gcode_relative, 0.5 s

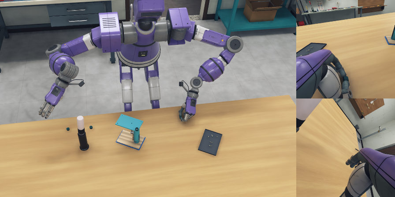R 391 -513 188, -18 -38 -91, 88 -48 3, 96, tips 15 -12 123, 21 105 125, 4 106 125, -13 106 122. L 399 162 1, 4 -46 -89, -100 -1 -4, 4, tips 18 -33 106, 18 -59 107, 6 -45 62, -10 -43 56. Base. Camera 1502 -246 1362, -68 13 -72, 17 99 3

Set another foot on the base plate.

T2 G91 G1 X-0.2 Y-0.4 Z-2.7 A-1.4 B0.4 C-0.1 S5.3
T2 M100 (thumb) -0.3 4.7 1.3
T2 M100 (index) -0.7 -5.3 1.9
